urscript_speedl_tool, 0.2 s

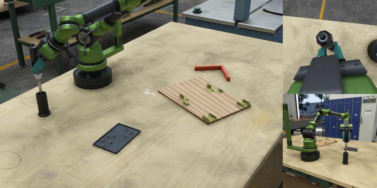R -373 550 1206, -61 77 19, 29 0 96, 28. Camera 1503, -1 48 88, 100 2 0

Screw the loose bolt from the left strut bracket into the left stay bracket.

speedl(in_tool([0.065, -0.002, -0.076, 0.00, 0.00, 0.00]), a=5)
rq_move(255)
